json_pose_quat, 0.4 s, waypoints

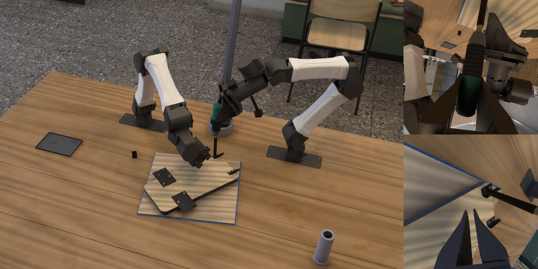R 237 -3 65, -35 44 -83, -64 53 56, 10. L 184 38 211, 37 -77 -53, 90 43 0, 30. Camera 1355 363 1150, -73 -24 -64, -32 95 1
{"right": {"position": [0.237, -0.003, 0.065], "rotation": [0.070, 0.392, -0.871, -0.287], "gripper": 0.010}, "left": {"position": [0.184, 0.038, 0.211], "rotation": [0.411, 0.466, 0.739, -0.259], "gripper": 0.030}}

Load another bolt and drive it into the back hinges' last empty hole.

{"right": {"position": [0.237, -0.003, 0.064]}, "left": {"position": [0.185, 0.038, 0.209], "rotation": [0.409, 0.466, 0.741, -0.257], "gripper": 0.020}}
